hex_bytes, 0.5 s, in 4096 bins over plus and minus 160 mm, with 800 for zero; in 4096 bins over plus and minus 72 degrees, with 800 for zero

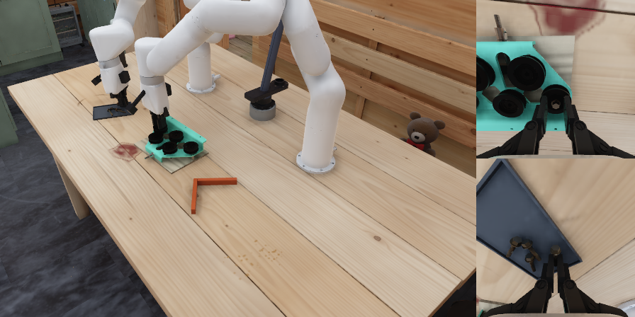R -450 777 1356, 14 99 -4, 33 0 95, 5. L -272 735 1151, 1 100 0, -69 1 73, 24. Camera 810, 0 62 79, 100 0 0

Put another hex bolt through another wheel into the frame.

7987D962E88279D548FFF86B91249062C7EA845B10
